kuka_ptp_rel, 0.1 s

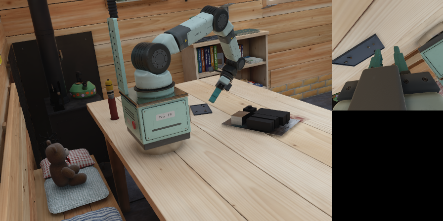R joints -16 69 14 77 1 75 54, 366 193 72, -68 -4 -73, -34 -86 37, 30. Camera -417 -1296 622, 32 89 -33, 92 -37 -11

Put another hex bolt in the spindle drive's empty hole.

PTP_REL {A1 0.70, A2 2.74, A3 2.43, A4 -2.60, A5 0.74, A6 3.01, A7 -4.22}
